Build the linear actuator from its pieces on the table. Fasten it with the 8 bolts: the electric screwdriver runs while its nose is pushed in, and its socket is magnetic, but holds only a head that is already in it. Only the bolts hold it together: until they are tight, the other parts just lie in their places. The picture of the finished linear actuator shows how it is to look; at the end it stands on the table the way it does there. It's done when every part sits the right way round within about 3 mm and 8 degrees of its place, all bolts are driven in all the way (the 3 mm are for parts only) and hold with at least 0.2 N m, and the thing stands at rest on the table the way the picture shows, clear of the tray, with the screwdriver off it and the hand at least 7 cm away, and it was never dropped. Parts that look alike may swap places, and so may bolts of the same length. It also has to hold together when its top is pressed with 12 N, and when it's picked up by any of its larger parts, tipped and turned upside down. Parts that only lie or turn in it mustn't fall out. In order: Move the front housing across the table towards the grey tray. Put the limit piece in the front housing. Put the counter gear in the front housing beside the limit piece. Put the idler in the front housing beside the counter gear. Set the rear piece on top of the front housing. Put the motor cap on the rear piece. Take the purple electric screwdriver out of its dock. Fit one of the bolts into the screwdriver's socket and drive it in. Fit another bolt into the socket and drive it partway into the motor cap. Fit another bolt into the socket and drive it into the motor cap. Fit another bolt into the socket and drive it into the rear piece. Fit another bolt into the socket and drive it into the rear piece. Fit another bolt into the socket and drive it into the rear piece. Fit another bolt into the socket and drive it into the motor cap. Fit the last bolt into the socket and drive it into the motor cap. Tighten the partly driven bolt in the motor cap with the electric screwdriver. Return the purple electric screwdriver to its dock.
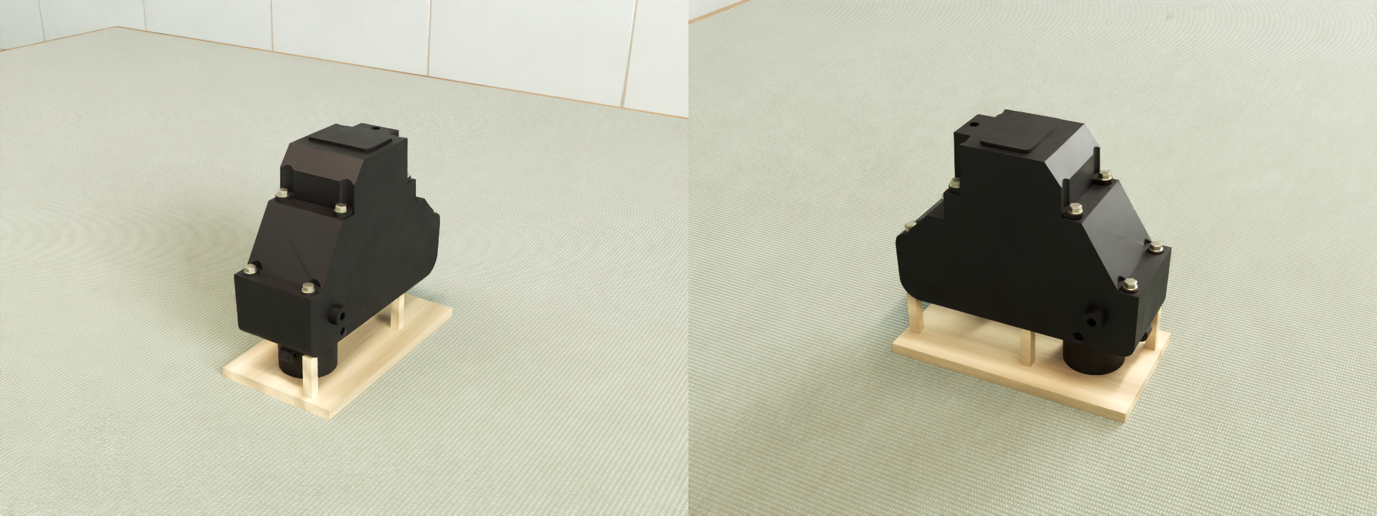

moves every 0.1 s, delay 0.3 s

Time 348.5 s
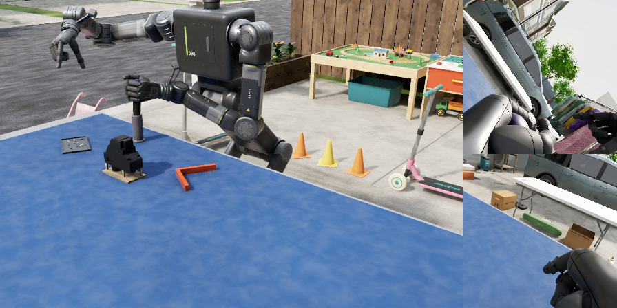C521 R356586685525591466455480413071t515488623i516606624m506543574r490540566l479539559e361577795 L396603695403482513511512599000t536434603i521463576m506464575r491466572l477464568e514644689

L501498501501500499500i500489484m499493488r499493486
L500494500t499499500i500488483m499492487r499492485l501492482e495499502
L499489499501499498500m500491487r499491485
L498485499500499498500i501488484m500490487r499490485l501491483
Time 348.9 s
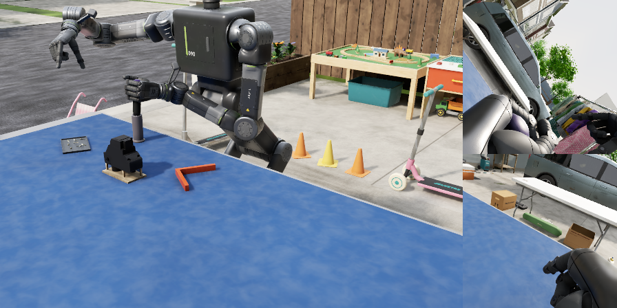C521 R356586685525591466455480413071t515488623i516606624m506543574r490540566l479539559e361577795 L396603695403481513511513599000t536436602i520465574m506466573r491468569l476467565e514644689

L497483498500499497500r499490484e488499500
L496482497499499497500l502491483e485498492
L496480497499500497500e482497487
L497476497499500498500l502491482e478496483
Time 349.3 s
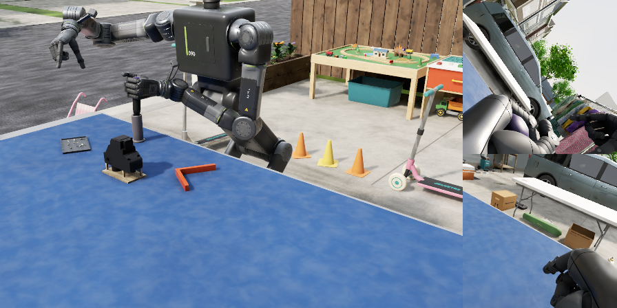C521 R356586685525591466455479413071t515488623i516606624m506543574r490540566l479539559e361577795 L395600695402482513511513599000t537436603i519466573m506467571r491469568l477468563e512644690

L498469499m499489488e472494478
L499464499e466490474
L500461499r500490485l502490482e463487473
L501462499e462483474
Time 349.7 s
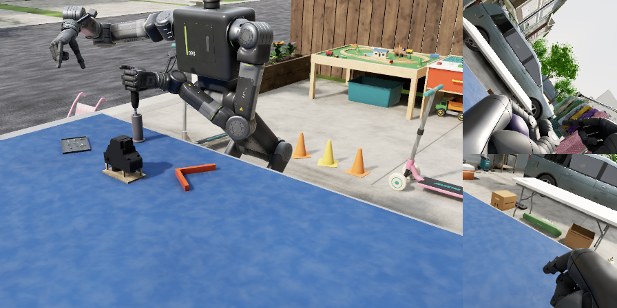C521 R356586685525591466455480413071t515488623i516606624m506543574r490540566l479539559e361577795 L394593694402485513511514598000t537436603i520466572m506467571r491470567l478468563e505643685

L501461500m499489489l502490481e460480474
L501462500e461477477
L501465500e464477481
L501470500e469479486
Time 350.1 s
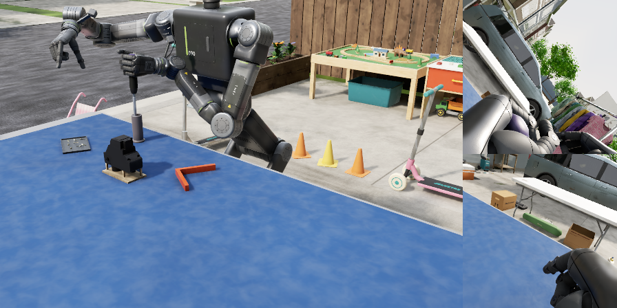C521 R356586685525591466455480413071t515488623i516606624m506543574r490540566l479539559e361577795 L393579694402486513511514599000t537436603i519466572m506467571r491470567l478468562e491638675

L502478500r499490485e478484490
L502486500
Le493494497
hold
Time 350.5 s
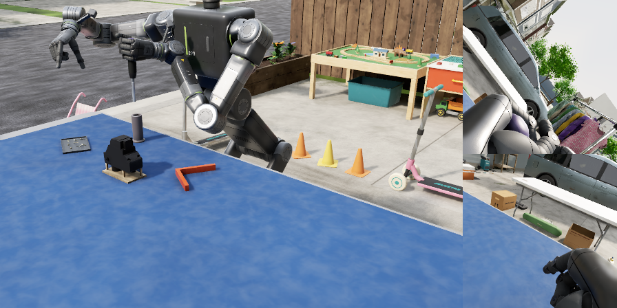C521 R356586685525591466455480413071t515488623i516606624m506543574r490540566l479539559e361577795 L393565694402486513511514598000t537436603i519466572m506467571r491470567l479469561e478629667

hold
hold
L501499500499500499500m499489490
Lr498490485
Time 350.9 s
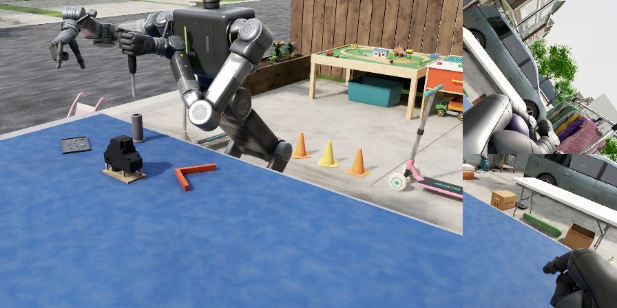C521 R356586685525591466455480413071t515488623i516606624m506543574r490540566l479539559e361577795 L394562694402486513511514598000t537436603i519466572m506467571r491470567l479469561e474626665

Ll501490483
hold
Ll500490483
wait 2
Lm499488490
Lr499489485
hold
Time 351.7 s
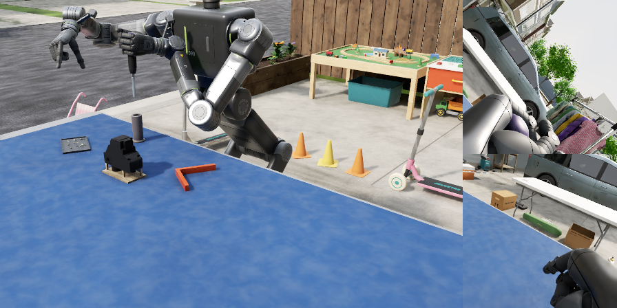C521 R356586685525591466455480413071t515488623i516606624m506543574r490540566l479539559e361577795 L394562695402486513511514598000t537436603i519466572m505467571r491470567l479469561e474626665

Ll500490484
Lm500489490
hold
hold
Lr500489485
hold
hold
hold
hold
hold
Ll499490484
Lr499489485
hold
hold
hold
Li501487486l500490485
hold
hold
hold
hold
Lr498489485
hold
hold
hold
Li501487485m499489489
hold
Lr499489485
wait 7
Lr500489485
hold
hold
hold
hold
hold
Lr499489485
hold
Ll499490485
hold
hold
hold
hold
Lm500489490
hold
hold
hold
Ll500490484
hold
hold
hold
R501501499t499511502i499495502
R501504499501499501500t500515501i500489502
R499510499503497503500t500516497i500489501
R497517498504494505500t500511492i500489497 Lr498489485
R495526498506492507500t500511485i499489491 Li502487485
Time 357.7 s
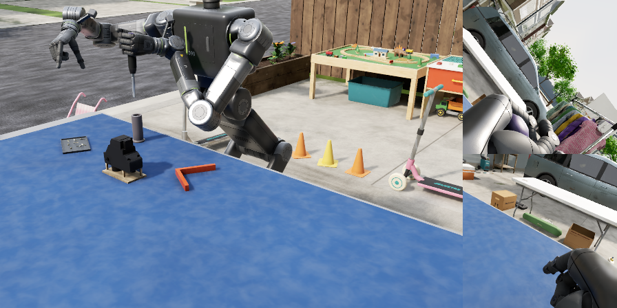C521 R356586685525591466455480413069t515490623i515605624m506543574r490540566l479539559e361577795 L394562695402486513511514598000t537436603i519466572m506467571r491470567l478469562e474626665

R495535498508490508500t500509486i500487484
R495540497509488509500t501511490i501489486
R494542497509488510500t502512496i502490492 Lm499489490
R493543497509488511500i501490497
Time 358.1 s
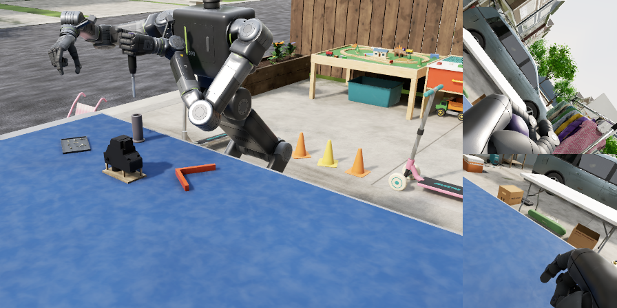C521 R354593685521594472463482409040t515510616i515587622m506543574r490540566l479539559e361579793 L394562695402486513511514598000t537436603i519466572m506467571r491470567l478469562e474626665

R494542497509488511500t501510499i501490499
R495538497509489510500i501488500 Lr499489485
R495532498507491508500t500504500i501488500
R496524500505493506500t500504500i500495500 Li501487485
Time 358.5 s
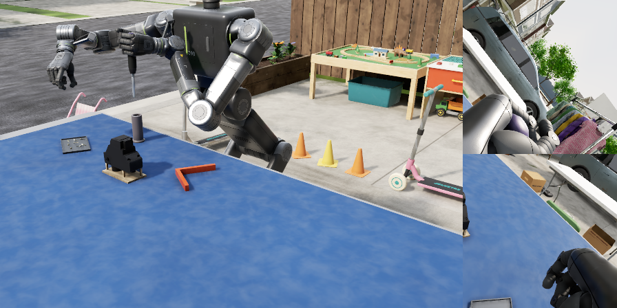C521 R351610684512598487480490403019t517524607i517573608m506543574r490540566l479539559e361584789 L394562694402486513511514598000t537436603i520466572m505467571r491470567l478469562e474626665

R498516500503495504500t500505500i500496500
R500508500502497503500t500503500i500499499
Rt500497499i501495498m500500499r500500499l500500499
Rt500500498i501493497m500500497r500500497l500500497 Lr500489486
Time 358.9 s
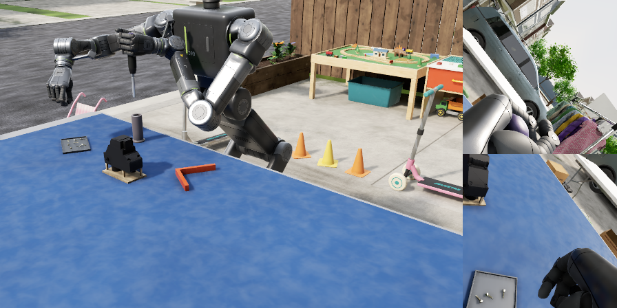C521 R348624684502600498494498400006t517531607i518560608m506543574r490540566l479539559e361588784 L394562694402486513511514598000t537436603i520466572m505467571r491470567l478469562e474626665

Rt500502498i501493498m500500497l501500497
Rt501504499m500500497r500500497
Rt501503499m500500497r500500497l501501498
Rt500502502i499505503m500500502r500500502l499500503
